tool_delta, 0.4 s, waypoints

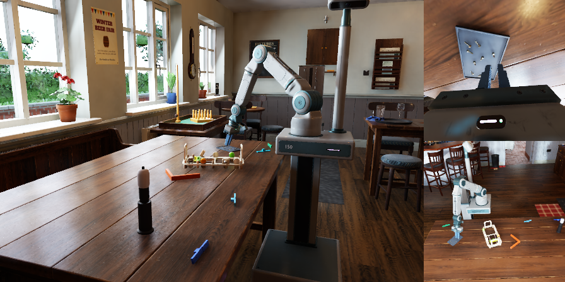R 99 398 1954, -27 94 20, -60 0 -80, 14. Base. Camera 444, 0 19 98, 100 0 0

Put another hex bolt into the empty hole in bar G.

R519500508495446492500 B500500500
